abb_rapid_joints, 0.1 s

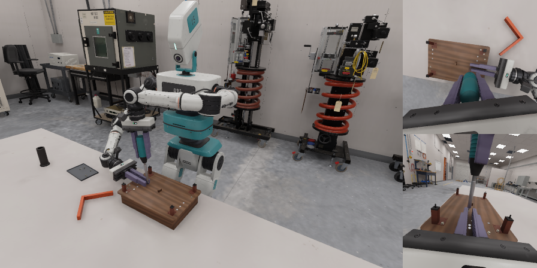R joints 32 30 -55 76 -45 52 -102, 456 31 78, 3 99 -12, 100 -3 1, 13. L joints 98 11 -91 87 -84 97 90, 451 27 215, 1 11 -99, 26 -96 -11, 37. Torso joints 358. Base. Camera 1070 628 687, -81 -42 -40, -48 88 4
T_ROB_R: MoveAbsJ [31.6,30.0,-55.3,75.8,-44.5,51.9,-102.1], vmax, fine, tool0;
T_ROB_R: g_MoveTo 12.6;
T_ROB_L: MoveAbsJ [98.0,11.4,-91.2,86.7,-84.4,97.2,90.1], vmax, fine, tool0;
T_ROB_L: g_MoveTo 37.0;
Set_torso [357.8];
Set_base [0.0,0.0,0.0];

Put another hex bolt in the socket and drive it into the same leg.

T_ROB_R: MoveAbsJ [32.1,30.9,-56.3,77.0,-45.7,51.1,-100.5], vmax, fine, tool0;
T_ROB_R: g_MoveTo 13.0;
T_ROB_L: MoveAbsJ [98.8,11.5,-90.5,86.8,-83.8,97.8,90.1], vmax, fine, tool0;
T_ROB_L: g_MoveTo 0.0;
